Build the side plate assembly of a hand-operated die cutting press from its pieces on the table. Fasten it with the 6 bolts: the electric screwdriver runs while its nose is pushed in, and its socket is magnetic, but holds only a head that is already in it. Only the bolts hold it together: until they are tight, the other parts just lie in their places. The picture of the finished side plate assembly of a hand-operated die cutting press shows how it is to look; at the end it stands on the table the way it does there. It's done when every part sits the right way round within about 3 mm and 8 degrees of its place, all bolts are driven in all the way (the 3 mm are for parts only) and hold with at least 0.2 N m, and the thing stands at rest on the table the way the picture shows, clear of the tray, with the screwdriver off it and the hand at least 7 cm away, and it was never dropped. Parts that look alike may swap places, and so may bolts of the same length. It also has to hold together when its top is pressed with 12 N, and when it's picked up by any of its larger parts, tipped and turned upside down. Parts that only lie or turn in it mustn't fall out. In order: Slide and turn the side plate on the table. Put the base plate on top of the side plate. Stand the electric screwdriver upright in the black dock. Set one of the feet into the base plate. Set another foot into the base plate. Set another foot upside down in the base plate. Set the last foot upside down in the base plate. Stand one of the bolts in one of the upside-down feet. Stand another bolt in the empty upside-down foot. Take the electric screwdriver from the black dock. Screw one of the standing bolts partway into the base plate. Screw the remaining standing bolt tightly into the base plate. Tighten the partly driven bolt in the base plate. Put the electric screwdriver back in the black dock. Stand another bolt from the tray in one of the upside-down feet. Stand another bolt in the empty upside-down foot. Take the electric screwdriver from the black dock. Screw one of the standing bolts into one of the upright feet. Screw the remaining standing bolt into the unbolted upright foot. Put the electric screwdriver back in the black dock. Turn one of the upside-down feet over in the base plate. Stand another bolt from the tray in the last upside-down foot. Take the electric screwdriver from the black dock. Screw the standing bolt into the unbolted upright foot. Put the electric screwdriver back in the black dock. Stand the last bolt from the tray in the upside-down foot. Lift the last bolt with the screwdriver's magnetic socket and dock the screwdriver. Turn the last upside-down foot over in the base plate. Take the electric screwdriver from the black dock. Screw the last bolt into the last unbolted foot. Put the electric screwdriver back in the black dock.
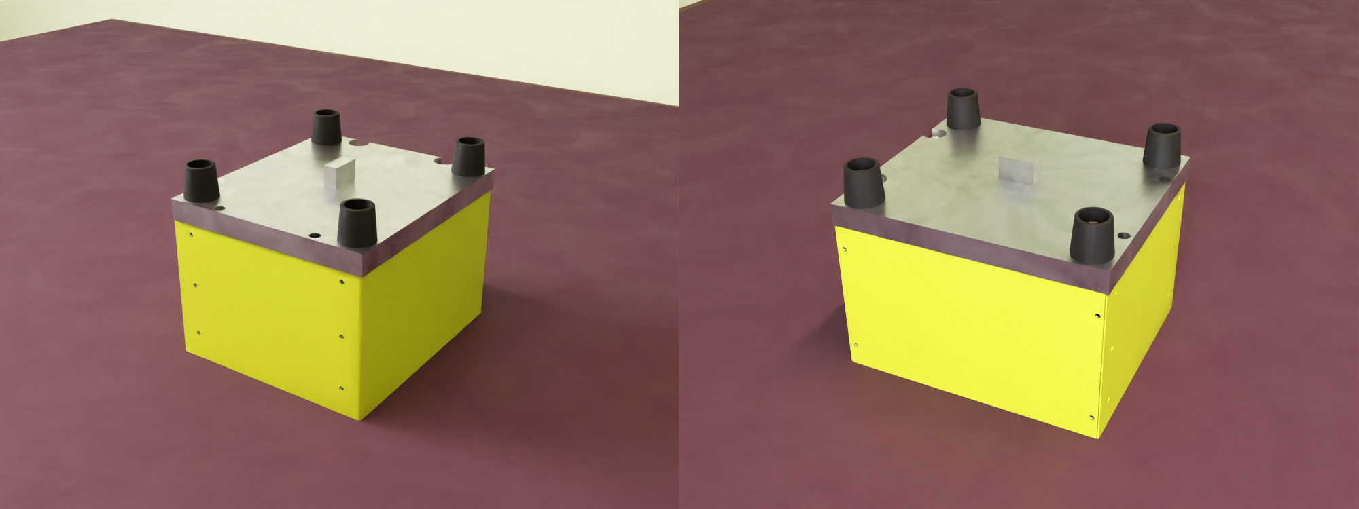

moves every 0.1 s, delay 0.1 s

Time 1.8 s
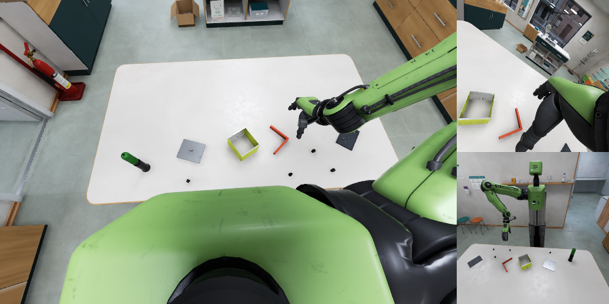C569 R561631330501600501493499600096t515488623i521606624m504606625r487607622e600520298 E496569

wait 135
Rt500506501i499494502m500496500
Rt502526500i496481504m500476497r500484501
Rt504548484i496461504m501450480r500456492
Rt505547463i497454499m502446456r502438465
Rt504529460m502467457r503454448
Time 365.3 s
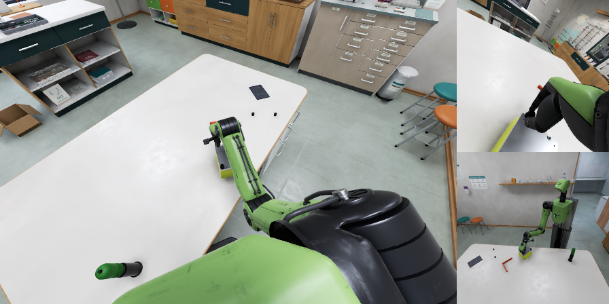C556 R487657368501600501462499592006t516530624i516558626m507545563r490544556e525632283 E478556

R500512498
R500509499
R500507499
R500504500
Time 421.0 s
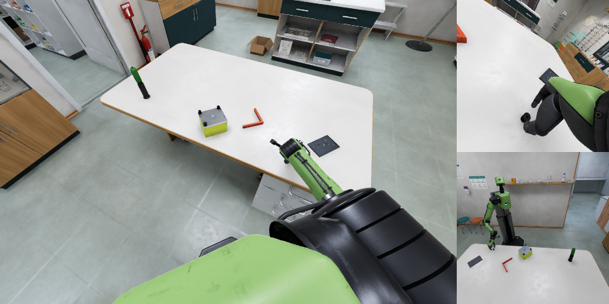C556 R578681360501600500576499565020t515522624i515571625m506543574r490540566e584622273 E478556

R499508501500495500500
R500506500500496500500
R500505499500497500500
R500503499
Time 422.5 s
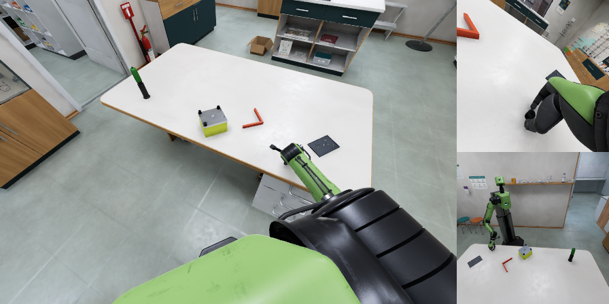C556 R578685360501600500570499572012t515528624i515566625m506543574r490540566e583622272 E478556

Rt500504500i500495500
Rt500504500i500495500
Rt500504500i501494500
Rt501503499i501496499
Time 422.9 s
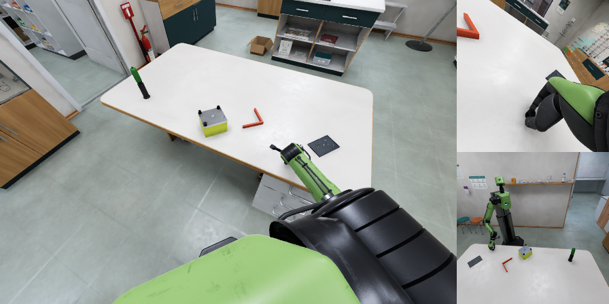C556 R578685360501600500570499572006t515531625i515562626m506543574r490540566e583622272 E478556

Rt501507497i501493497m500500498r500500498
Rt501509497i501492497m500500497r500500497
Rt501510497i501491497m500500497
Rm500500497r500500497
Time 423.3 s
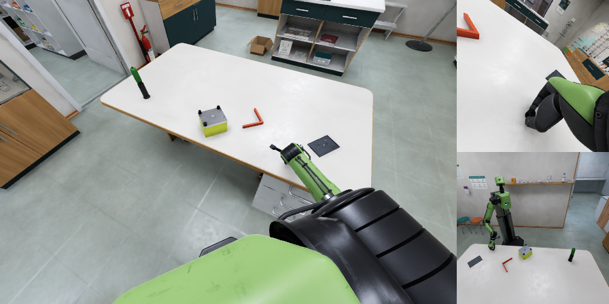C556 R578685360501600500570499572005t515532624i516560625m506544572r490540563e583622271 E478556

Rm500500497r500500497
Rm500500497
Rm500500497r500500497
Rm500500497
Rm500500497r500501497
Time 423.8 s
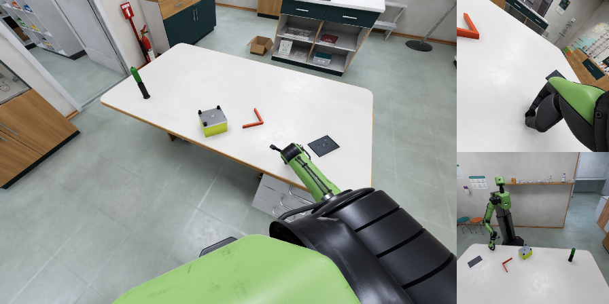C556 R578685360501600500570499572005t515532624i516560625m506544568r490541559e583622271 E478556

Rm500500497
Rm500500497r500501498
Rt500509498m500501498r500501499
Rm500501498r500501499
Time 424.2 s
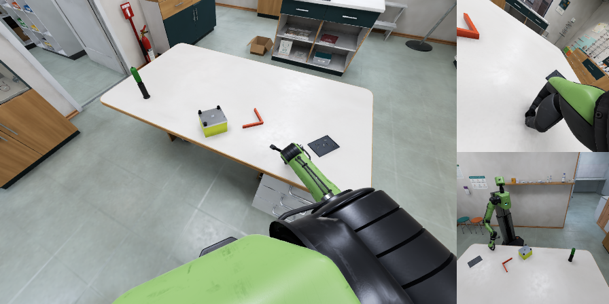C556 R578685360501600500570499572005t515532624i516560625m506544564r490542557e583622272 E478556

Rr500501499
Rt501509498
hold
hold
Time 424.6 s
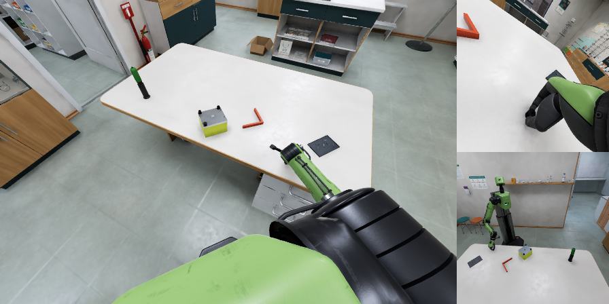C556 R578685360501600500570499572006t515532624i516560625m506545562r490543555e583622272 E478556

hold
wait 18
Ri501492498
R500498500500501500500
R500494501500503500500
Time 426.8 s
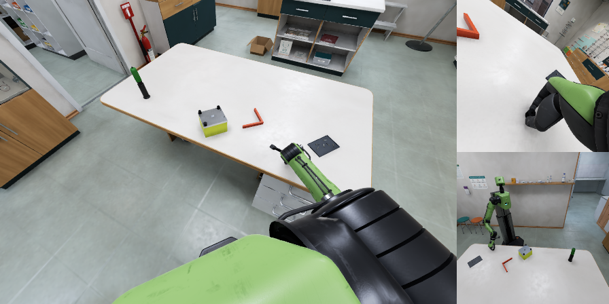C556 R578685360501600500570499572005t515532624i515561626m506545562r490543555e583622272 E478556

R500489502500506500500i501491497
R498484504500508500500
R496483511500506500500
R493486523500500500500
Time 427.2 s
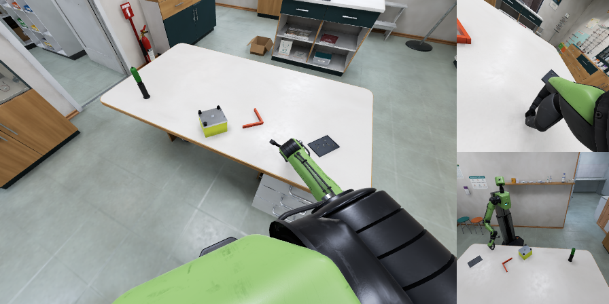C556 R577680361501600500576499565005t515532624i515560625m506545562r490543555e583622273 E478556

R489490534499494500500
R485492542499489500500
R481492545500486500500
R477491544501484500500
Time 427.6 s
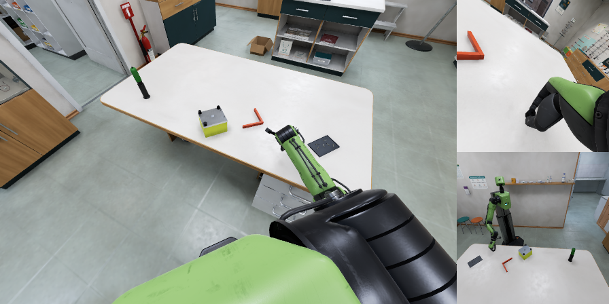C556 R572675376501600500568500573005t515532624i515560625m506545562r490543555e576622284 E478556

R472490541501484500500
R468490537500484500500
R464490534500484500500
R462491532501484500500
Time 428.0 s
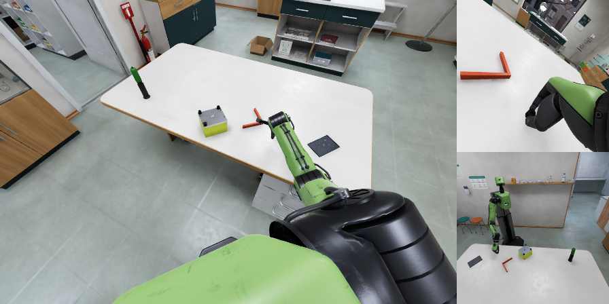C556 R559672394501600500549500587005t515532624i515560625m506545562r490543555e564621297 E478556

R460491529501485500500
R459490525501485500500
R456488522501485500500
R454487518500486500500
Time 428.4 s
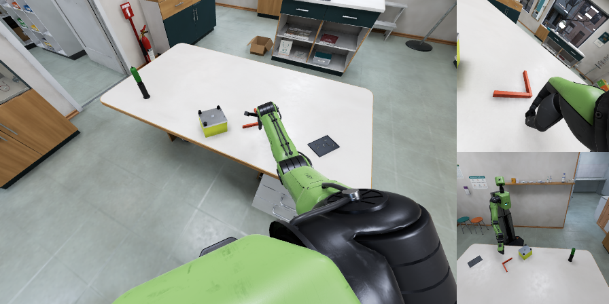C556 R542668406501600500528499596005t515532624i515560625m506545562r490543555e551617308 E478556

R453486515500486500500
R452487513500486500500
R451488510500486500500
R450488507501487500500t502509498
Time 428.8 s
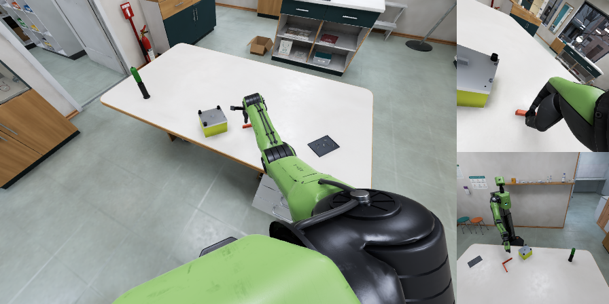C556 R522662412501600500508500600005t515532624i515560625m506545562r490543555e539611315 E478556

R451487505501488501500
R454487503500488500500
R460489502500490500500
R472493501500493500500t500509497
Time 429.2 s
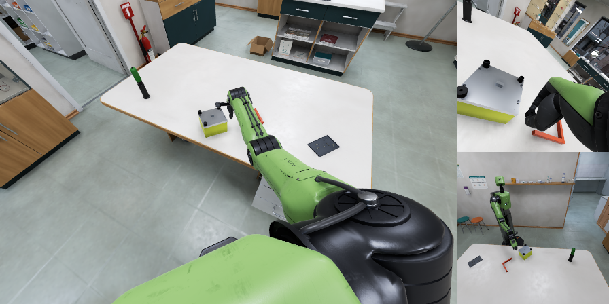C556 R502657414501600501489499599005t516532625i515560625m506545562r490543555e528606319 E478556

R484496501500496500500
R493498500
hold
hold
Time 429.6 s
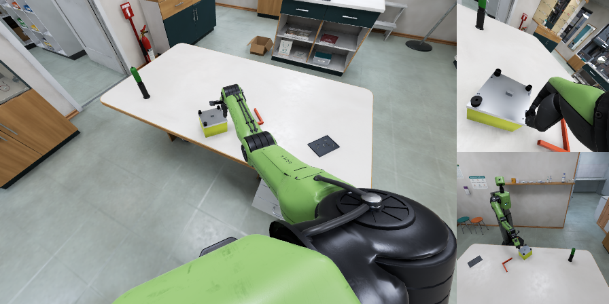C556 R496655414501600501484499599005t515533624i515560625m506545562r490543555e523603320 E478556

hold
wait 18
R500502500
R500505500
R500508501
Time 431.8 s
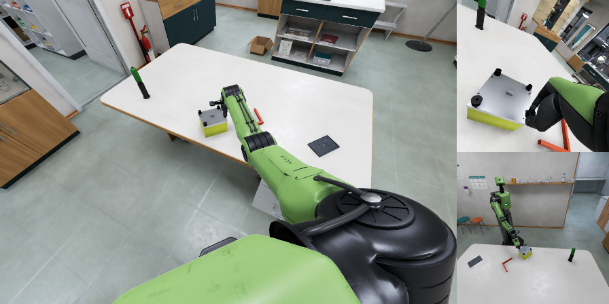C556 R496656414501600501484499599005t515533624i515560625m506545562r490543555e523603320 E478556

R500511501t500508498
R500511501
R500509501
R500506501501500500500
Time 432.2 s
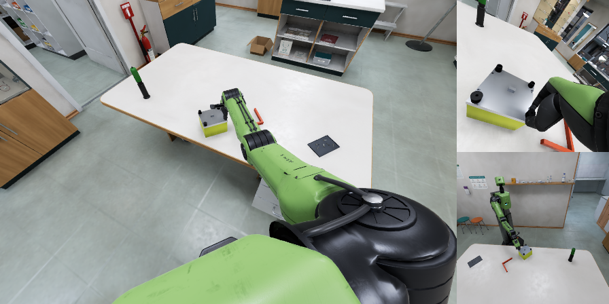C556 R496660415501600501484499599005t515532624i516560625m506545562r490543555e523602321 E478556

R500504501
hold
hold
hold
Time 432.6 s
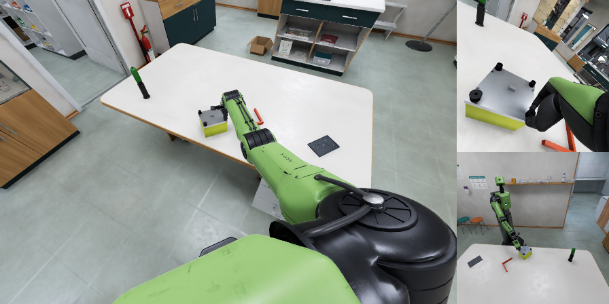C556 R496662415500600501484499599006t515532624i516560625m506545562r490543555e523601321 E478556

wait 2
Rt501505499i501495499
Rt500501500i500499500
Rt500499500i500501500
Rt500498500i500502500
Rt500496500i500503500
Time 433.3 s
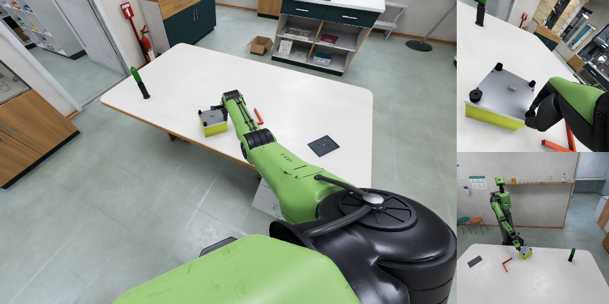C556 R496662415500600501484499599007t515531625i515561626m506545562r490543555e523601321 E478556

Rt500494500i499506500m500500502r500499502
Rt500494500i499507500r500499505
Rm500499507r500497506
Rm500497506r500498506
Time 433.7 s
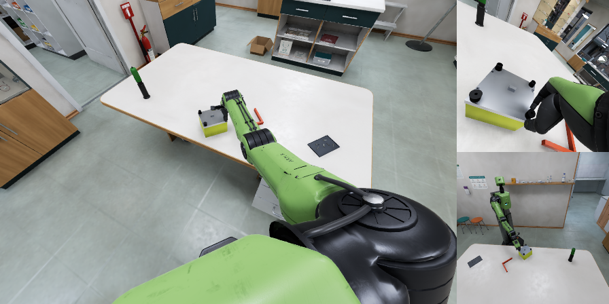C556 R496662415500600501484499599016t515525625i515567626m506545564r490542558e523601321 E478556

Rm500499507r500499505
Rm500500505r500500504
hold
R500498500m500500502
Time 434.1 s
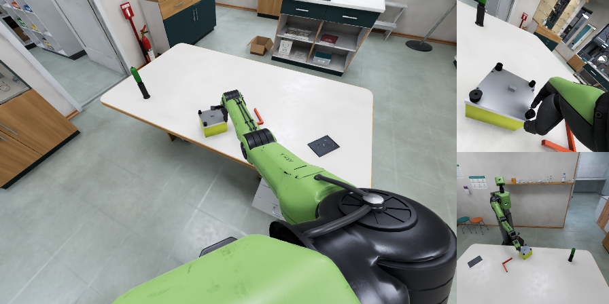C556 R496662415500600501484499599018t515524625i515570626m507543572r490540565e523601321 E478556

R500492500
R500484499
R500475499500501500500
R500471500
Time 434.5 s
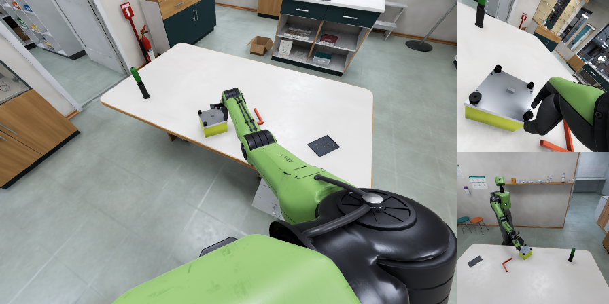C556 R496658415501600501484499599018t515524625i515570626m507543574r490540566e523602321 E478556

R500476500
R500484500
hold
R500498501
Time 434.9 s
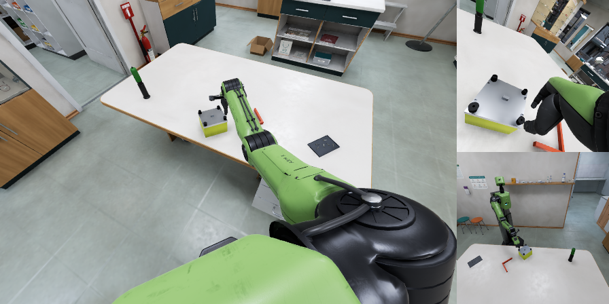C556 R496648415501600501485499599018t515524625i515570626m507543574r490540566e524603321 E478556

R500500500
hold
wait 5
R500500500
hold
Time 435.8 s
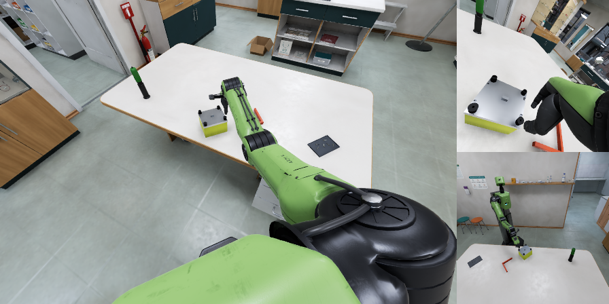C556 R496648415501600501485499599018t515524625i515570626m507543574r490540566e524602321 E478556

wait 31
Rt500497500i500504500
Rt500488502i500514502
Rt500476501i500526500
Rt501471499i501527498
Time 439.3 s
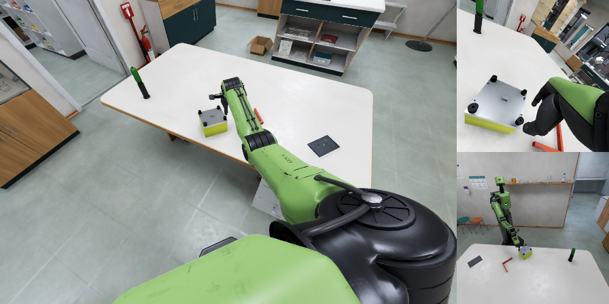C556 R496648415501600501485499599031t514516626i514580627m507543574r490540566e524602321 E478556

Rt501476496i501520496
Rt500487497
hold
hold
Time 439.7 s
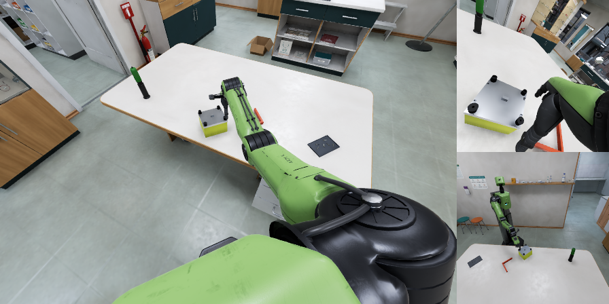C556 R496648415501600501485499599070t515489623i515605624m507543574r490540566e524602321 E478556

hold
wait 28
Rt500506502i499495502
R503501499499502501500t500515502i499483500
R507502498498505501500t500515500i500483497
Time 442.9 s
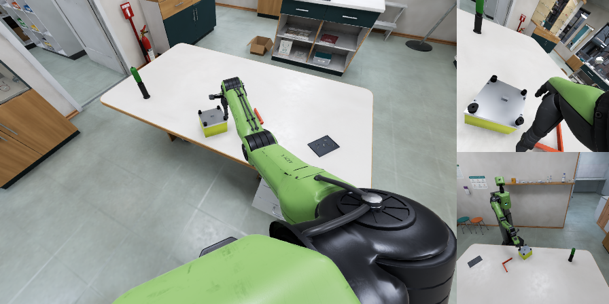C556 R497648415500600501485499599067t515491624i515603625m507543574r490540566e524602321 E478556

R513504496496508502500i500489494
R518506494494512503500t500506494i501489484
R522508493493514503500t501510487i501489486
R524508492492516503500t501511484i502490490
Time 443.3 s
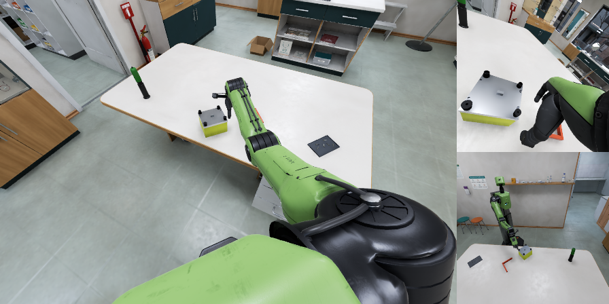C556 R503650413496600495499505600040t515507621i515580613m507543574r490540566e526603321 E478556

R525508491492517503500t501510488i501490498
R525508491493517503500t501511494i502488500
R526507492494517502500t501510498i501488500
R526506493494517502500t501510499i501495500
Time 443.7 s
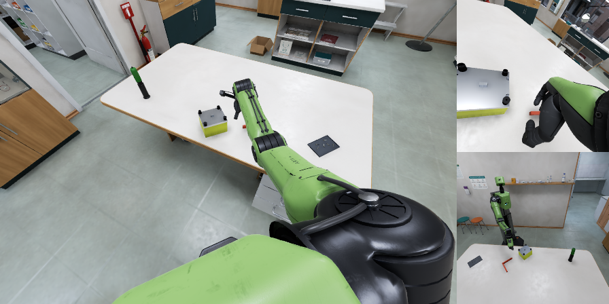C556 R513654409489598486523516596018t517521607i517566608m507543574r490540566e531604320 E478556

R526505492494517502500t501507500i501495500
R525504491494517501500t500506500i500496500
R526502490495517501500t500507500i500496500
R525501489495518501500t500499498i501496498
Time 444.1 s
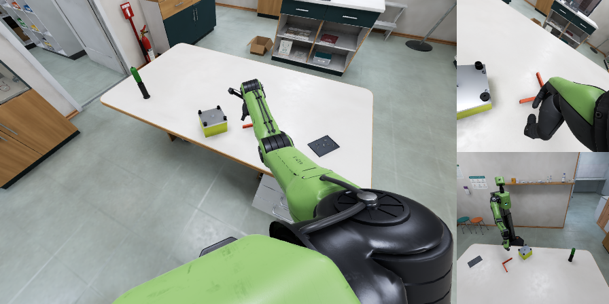C556 R524656405482597481546525585005t517531607i518560608m507543574r490540566e536605320 E478556

R525502488495518500500t501505496i502491495m500500498r500501498
R525503489495518500500t502510494i503487492m500500497r500500497
R525504489496518499500t501511495i502490494m500500497r500500497
R525504489496518499500t499496504i498508505m500500502r500500502
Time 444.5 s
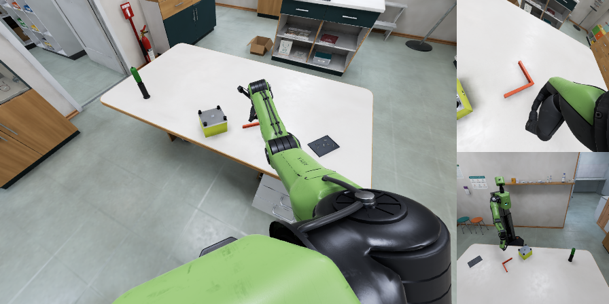C556 R534657400477595480567531568000t519538603i520550603m507543571r490540563e541606319 E478556

R524503488496518499500t499497504m500500502r500500503
R523501488497518498500m499500502
R523500488497517498500m499501501
R525500487497518497500
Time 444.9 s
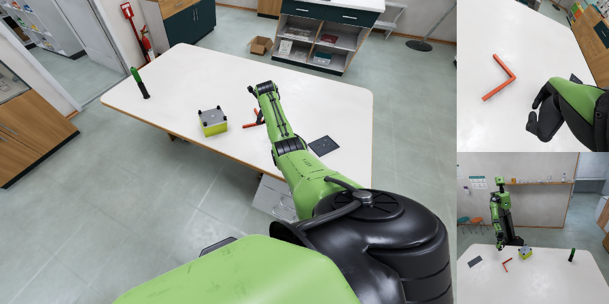C556 R544658396473595483583532546000t518535606i518558608m506543573r490540566e546607318 E478556

R525499488497518497500
R524499488498518497500
R523498488498518497500
R522497487498518496500
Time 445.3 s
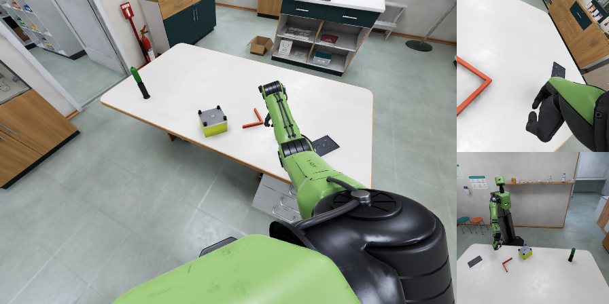C556 R554657391473595487593530521001t518535607i518559608m506544574r490540566e551607317 E478556

R522496487498517496500
R520496488499515496500
R515497491499512497500
R511498493499508498500
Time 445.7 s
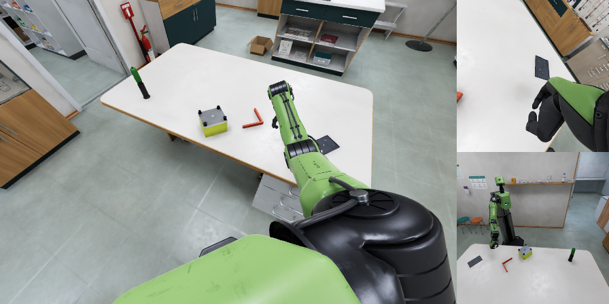C556 R563656386475597491597524498001t518535607i518559608m506544574r490540566e555607316 E478556

R505499496500504499500
R502500498
R500500499500500500500
hold
R500500500
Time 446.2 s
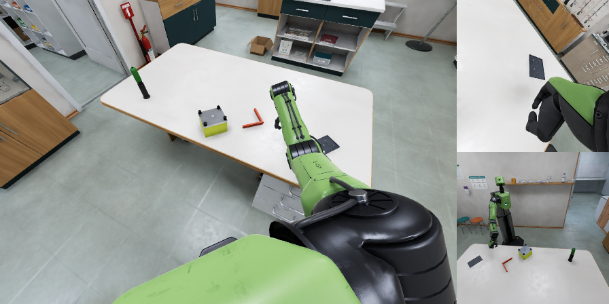C556 R565656385477597492597523492001t518535607i518559608m506544574r490540566e557607316 E478556

R501500500 B504500496
R506500499499501499500 B515500485
R516501497499503498500 B530499467
R528503496498506496500 B544497446
